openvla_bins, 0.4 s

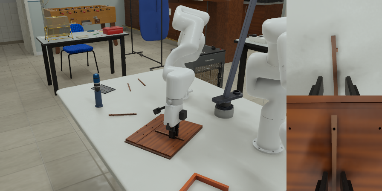R 139 167 1262, 1 93 38, 59 -31 75, 20. L 426 361 756, 3 92 39, 10 39 -92, 36. Camera 688, -3 -92 -39

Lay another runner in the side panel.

128 128 128 128 128 128 57 134 131 131 128 125 127 74
